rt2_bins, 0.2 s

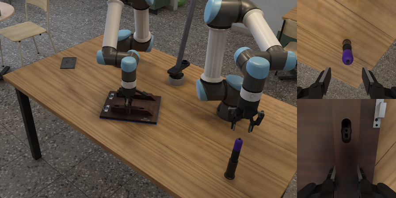R 456 9 808, 0 1 -100, 84 54 1, 29. L 468 634 1049, -1 0 -100, -50 87 1, 56. Camera 1465 943 1866, -63 -50 -59, -64 77 4

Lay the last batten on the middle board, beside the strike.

0 128 128 126 128 128 128 197 128 128 128 128 128 128 87
